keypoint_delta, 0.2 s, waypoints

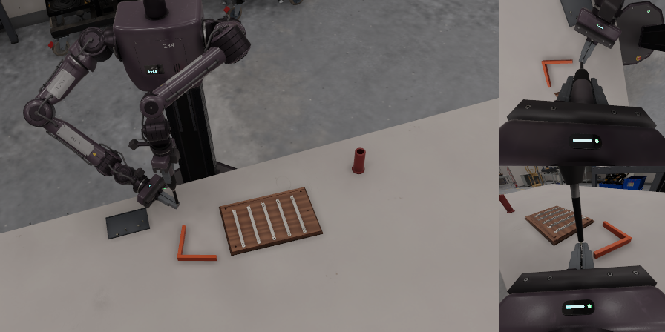R -361 1484 1157, 85 28 -45, -47 0 -88, 1. L -352 1324 1152, 0 100 0, 16 0 99, 32. Base. Camera 2324, -5 75 66, 100 7 0

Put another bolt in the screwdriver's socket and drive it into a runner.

R500500500498500496502500504 L501500500494499469503499532 B500500500
